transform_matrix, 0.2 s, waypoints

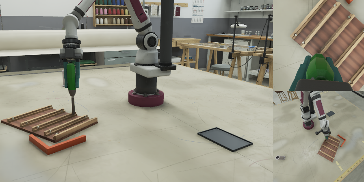R 365 71 139, 10 23 -97, 91 -42 0, 29. Camera 574 1058 379, -43 -87 -26, -90 44 0
matrix: 0.406 0.908 0.102 0.365 0.878 -0.418 0.233 0.071 0.254 -0.004 -0.967 0.139; gripper: 0.029

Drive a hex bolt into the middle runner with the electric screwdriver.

matrix: 0.406 0.908 0.104 0.364 0.879 -0.419 0.228 0.072 0.251 -0.001 -0.968 0.135; gripper: 0.000
